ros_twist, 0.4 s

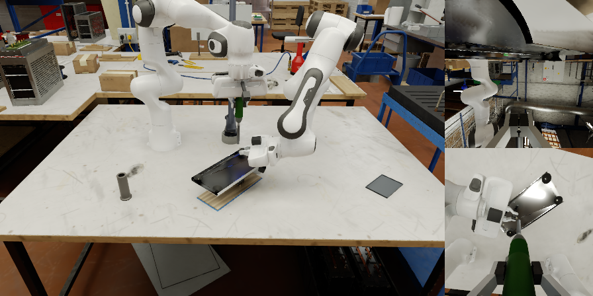R 412 23 382, 0 0 -100, 19 -98 0, 31. L 413 43 179, -17 -96 -21, 99 -17 0, 2. Camera 1457 -22 805, -86 -1 -51, -2 100 0

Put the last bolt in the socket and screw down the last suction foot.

right_twist: {linear: {x: 0.000, y: 0.000, z: 0.000}, angular: {x: 0.00, y: 0.00, z: 0.00}}
right_gripper: {position: 0.020}
left_twist: {linear: {x: -0.001, y: -0.017, z: 0.001}, angular: {x: 0.00, y: 0.00, z: 0.00}}
left_gripper: {position: 0.000}
